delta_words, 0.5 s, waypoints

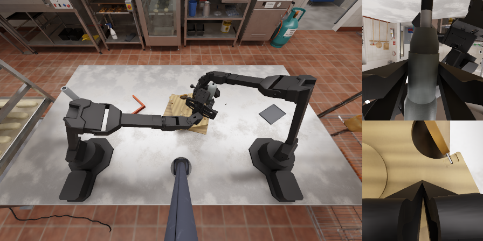R 79 603 512, -34 94 7, 21 0 98, 0. L 140 459 394, 57 18 80, -82 0 58, 29. Head 0 60. Camera 1412, 0 87 50, 100 0 0

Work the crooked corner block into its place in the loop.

R right 0 L right 1 down 10 tipaway 0 close 10
